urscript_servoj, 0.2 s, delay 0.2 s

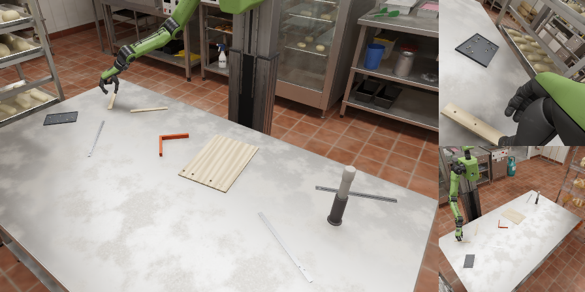R joints 12 29 65 -48 49, 516 -480 62, 5 -3 -100, 68 -73 6, 30, tips 15 24 124, 24 69 125, 7 69 125, -10 40 66. Torso joints 827. Base. Camera 1423 901 845, -65 -48 -59, -60 80 0
servoj([0.2009, 0.5117, 1.1377, -0.8406, 0.8547])
rq_move(176)
set_thumb([0.015, 0.024, 0.124])
set_index([0.024, 0.069, 0.125])
set_middle([0.007, 0.069, 0.125])
set_ring([-0.010, 0.040, 0.066])
set_torso([0.827])
set_base([0.000, 0.000, 0.0000])

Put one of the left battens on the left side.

servoj([0.2401, 0.4872, 0.9938, -0.7277, 0.8329])
